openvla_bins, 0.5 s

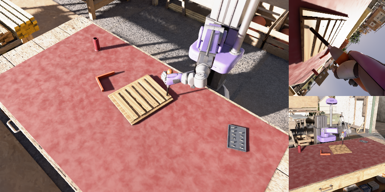R 110 -135 1313, -50 -60 63, -83 53 -16, 0, tips 36 66 102, 19 32 74, 6 29 74, -8 26 70, -20 27 70. Base. Camera 1092, 0 -63 -77

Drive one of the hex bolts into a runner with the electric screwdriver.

128 129 129 128 128 128 0 128 128 128 128 128 128 128 128 128 128 128 128 128 128 128 128 128 128
